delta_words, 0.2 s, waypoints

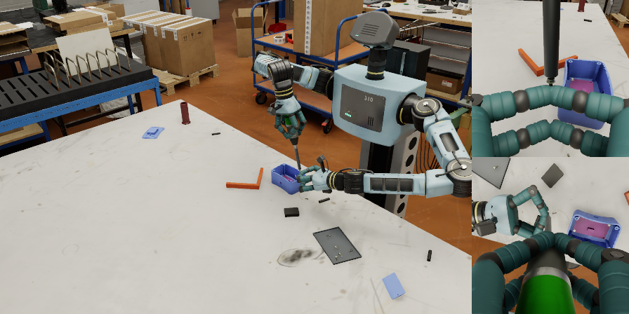R 155 655 1246, 18 97 -13, -72 22 66, 0, tips 21 -3 125, 19 8 128, -19 7 127, -19 -13 130. L 179 821 1224, -71 29 64, 67 0 74, 0, tips 19 4 108, 19 -4 108, -19 -6 109, -19 6 109. Base. Camera 929, -3 51 86, 100 6 0

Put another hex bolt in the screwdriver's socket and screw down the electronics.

R away 1t497511493i500471480m500471479r500535476 L up 1t500499499i500502498m500505497r500495497 B500500500
